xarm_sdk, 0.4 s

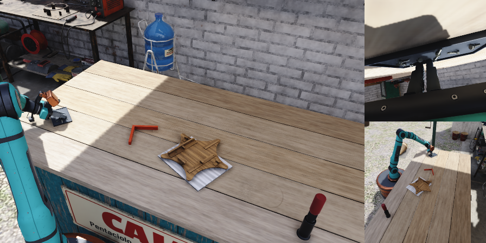R 648 426 778, 63 -53 -57, 64 76 0, 6. Base. Camera -267 -667 1732, 73 32 -61, 41 -91 2
arm.set_servo_cartesian([648.0, 425.7, 778.1, -179.6, 55.1, 140.2])
arm.set_gripper_position(47)
base.move(0.0, 0.0, 0.0)

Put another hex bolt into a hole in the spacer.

arm.set_servo_cartesian([647.5, 419.9, 796.5, -179.5, 54.8, 140.6])
arm.set_gripper_position(1)
